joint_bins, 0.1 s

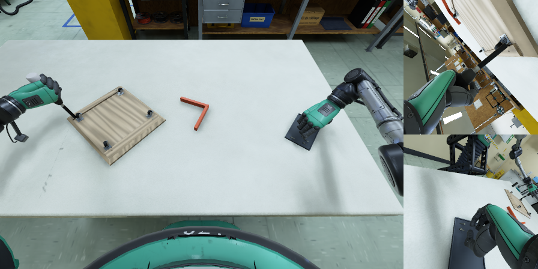R joints 49 36 -24 39 71 -111 -134, 455 -387 26, -4 6 -100, -54 84 7, 2, tips 17 35 106, 19 59 108, 7 43 75, -10 41 66, -21 39 60. L joints 11 58 -8 68 -27 36 -12, 591 527 158, 96 26 -9, -25 96 12, 0, tips 35 -64 102, 20 -38 67, 5 -36 67, -9 -33 63, -22 -31 61. Torso joints 281. Base. Head 0 52. Camera 112 1 562, 54 0 -84, 0 -100 0

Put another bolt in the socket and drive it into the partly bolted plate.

128 128 128 128 128 128 128 5 128 128 128 128 128 128 128 128 128 128 128 128 128 128 128 128 128 128 127 128 129 127 0 128 128 128 128 128 128 128 128 128 128 128 128 128 128 128 128 128 128 128 128 128
